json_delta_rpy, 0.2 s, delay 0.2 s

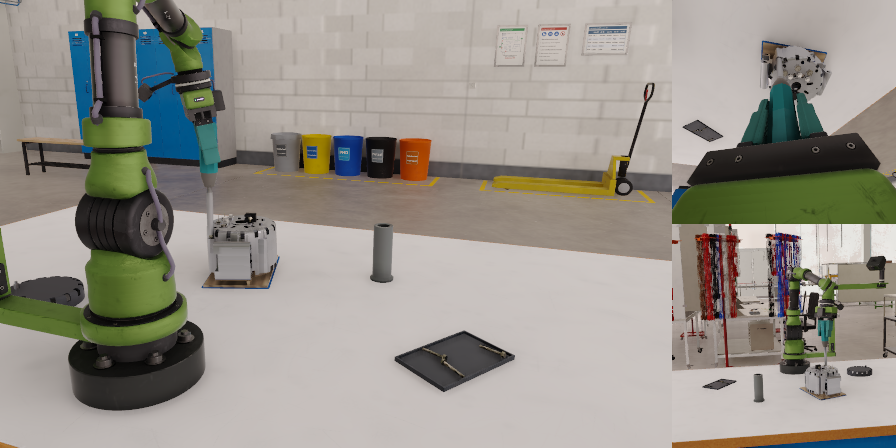R 340 92 252, 14 -12 -98, 77 64 3, 36. Camera -504 -452 383, 91 31 -26, 33 -94 1

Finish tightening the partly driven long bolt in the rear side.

{"arm": {"position": {"x": -0.7, "y": 0.0, "z": -0.6}, "grip": 0.28}}
